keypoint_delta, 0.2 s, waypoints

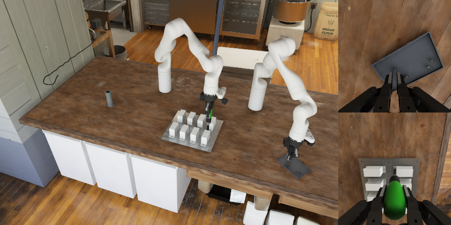R 196 997 1243, 0 100 0, -38 0 -92, 34. L 616 1146 1041, 1 100 0, -3 0 -100, 8. Camera 1190, -2 62 78, 100 3 0

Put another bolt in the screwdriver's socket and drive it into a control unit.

R500507501496500490503500508 L497499499498499497501499506
